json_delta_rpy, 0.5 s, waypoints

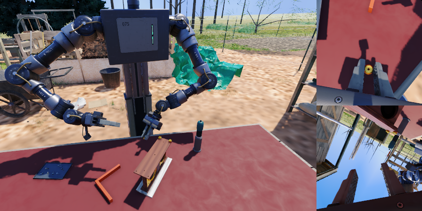R 410 -195 242, 45 89 -10, -71 29 -64, 44. L 332 -48 64, 32 -62 -71, -87 -50 4, 17. Base. Camera 1040 -177 665, -84 26 -48, 30 95 -2

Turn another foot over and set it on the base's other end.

{"right": {"position": {"x": 27.2, "y": 85.5, "z": -1.4}}, "left": {"position": {"x": 63.7, "y": 27.1, "z": 97.9}, "rotation": {"roll": -34.3, "pitch": 6.4, "yaw": 9.0}, "grip": 0.00}, "base": {"forward": -0.1, "left": 0.0, "turn_left": 0.0}}
